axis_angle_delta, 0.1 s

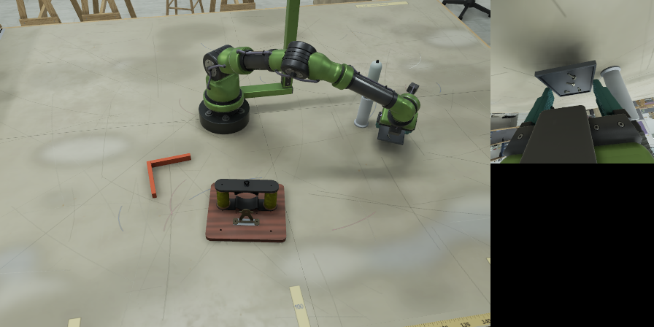R 188 510 815, -54 29 -79, -48 -88 0, 78. Camera 1078 -95 1652, -69 11 -72, 15 99 0

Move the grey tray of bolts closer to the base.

position: 2.6 -3.8 0.4; rotation: 0.00 -0.01 1.00 11.6; gripper: 6.8
